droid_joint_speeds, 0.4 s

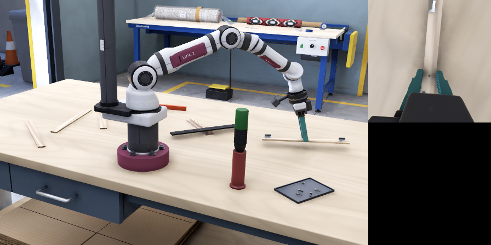R joints 46 63 60 -22 51 14, 389 -443 41, 9 -24 -97, -93 -36 0, 26. Camera -1171 -719 600, 85 42 -32, 44 -90 2

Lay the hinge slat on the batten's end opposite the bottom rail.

[-0.31, -0.53, 0.74, -0.02, -0.22, 0.28, 1.00]
